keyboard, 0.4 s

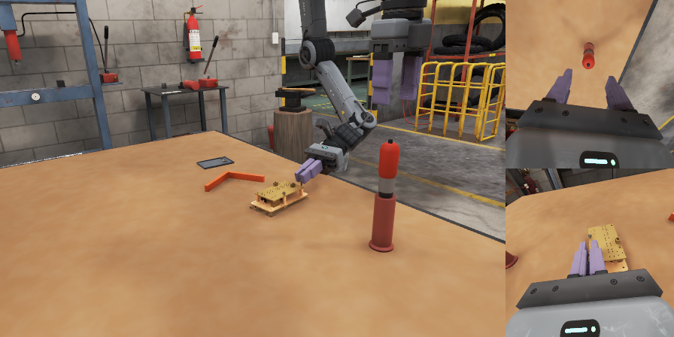R 114 331 860, -70 29 -65, -68 0 73, 8. L 246 97 627, 0 100 0, 85 0 53, 62. Base. Camera 400, -1 33 94, 100 4 0

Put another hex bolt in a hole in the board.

R> f8 x8
